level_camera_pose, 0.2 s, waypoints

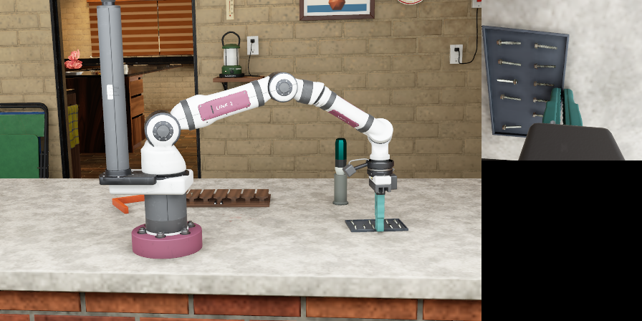R 347 471 1582, 1 100 0, 1 0 -100, 3. Camera 487, 0 18 98, 100 2 0
R587618645501600500501500400003

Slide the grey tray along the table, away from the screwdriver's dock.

R582618643500600500502500400000
